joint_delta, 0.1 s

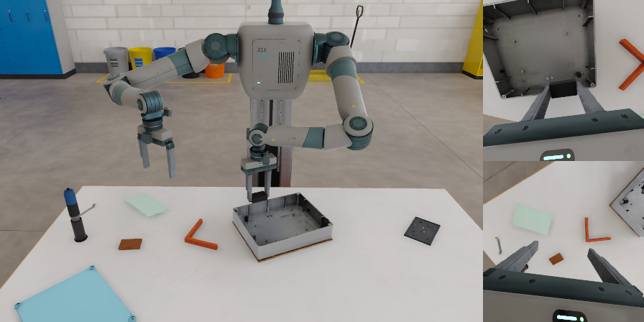R joints 22 70 -28 123 -108 96 -104, 435 -441 257, 0 0 -100, 57 82 0, 128. L joints 61 7 -99 108 58 -88 127, 399 -72 123, 0 0 -100, 41 -91 0, 64. Torso joints 871. Base. Camera 1604 -110 896, -89 -2 -46, -2 100 -1

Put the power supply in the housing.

L499501499497499502497496 B500500500
